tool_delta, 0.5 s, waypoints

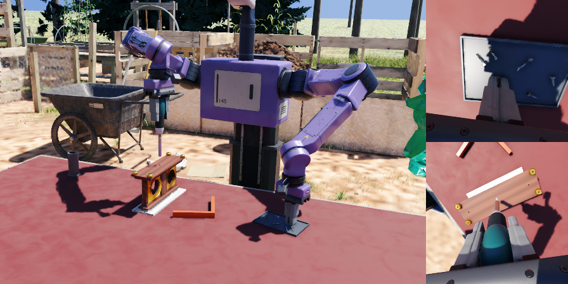R -166 297 1336, 0 100 0, -60 0 -80, 35. L 254 578 1177, 3 100 3, -75 0 67, 4. Base. Camera 593, 1 27 96, 100 -2 0

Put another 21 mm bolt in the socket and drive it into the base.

R500500499500500500490 L500500501500500500501 B500500500
